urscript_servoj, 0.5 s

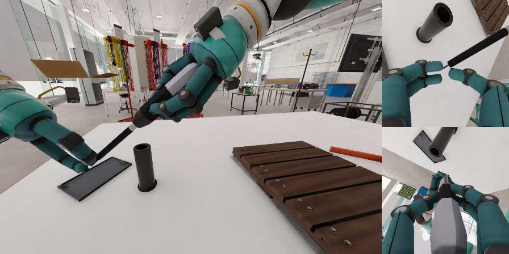R joints 106 66 -86 122 -67 29 33, 406 26 223, 0 76 -65, -84 -35 -42, 18, tips 0 -18 144, 12 17 146, -12 19 146. L joints 78 85 -75 123 -65 41 -87, 396 148 118, 0 -64 -76, -59 -62 52, 8, tips 0 13 129, 12 -12 131, -12 -12 130. Torso joints 438. Base. Head -4 20. Camera 197 -7 257, 94 -7 -34, -8 -100 0
servoj([1.8473, 1.1605, -1.4955, 2.1349, -1.1779, 0.5050, 0.5678]) # right
rq_move(218) # right
set_thumb([0.000, -0.018, 0.144]) # right
set_index([0.012, 0.017, 0.146]) # right
set_middle([-0.012, 0.019, 0.146]) # right
servoj([1.3690, 1.4903, -1.3031, 2.1448, -1.1307, 0.7133, -1.5260]) # left
rq_move(238) # left
set_thumb([0.000, 0.013, 0.129]) # left
set_index([0.012, -0.012, 0.131]) # left
set_middle([-0.012, -0.012, 0.130]) # left
set_torso([0.438])
set_base([0.000, 0.000, 0.0000])
set_head([-0.0756, 0.3485])

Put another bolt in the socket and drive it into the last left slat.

servoj([1.8504, 1.2318, -1.4304, 2.1073, -1.0918, 0.6772, 0.3956]) # right
rq_move(248) # right
set_thumb([0.000, 0.009, 0.131]) # right
set_index([0.012, -0.007, 0.135]) # right
set_middle([-0.012, -0.004, 0.136]) # right
servoj([1.4341, 1.4900, -1.3183, 2.1101, -1.1561, 0.7979, -1.3689]) # left
rq_move(224) # left
set_thumb([0.000, 0.018, 0.129]) # left
set_index([0.012, -0.017, 0.131]) # left
set_middle([-0.012, -0.017, 0.130]) # left
set_base([0.000, 0.000, -0.0002])
set_head([-0.0739, 0.3485])
